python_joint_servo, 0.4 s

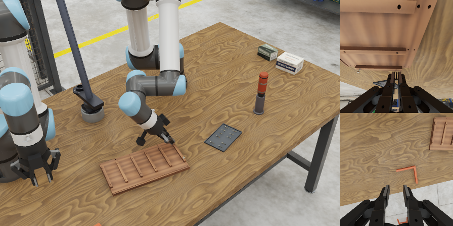R joints -19 -13 108 96 90 -3, 481 -421 301, 1 0 -100, 27 96 0, 30. L joints 40 19 117 120 119 120, 398 115 59, 14 52 -84, -97 25 -1, 6. Camera 1312 -627 1140, -60 49 -63, 65 76 -2
right.servo_j([-0.327, -0.223, 1.890, 1.680, 1.570, -0.052])
right.gripper.move(0.030)
left.servo_j([0.697, 0.328, 2.034, 2.102, 2.079, 2.088])
left.gripper.move(0.006)

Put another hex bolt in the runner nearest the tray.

left.servo_j([0.693, 0.334, 2.035, 2.110, 2.077, 2.083])
left.gripper.move(0.000)
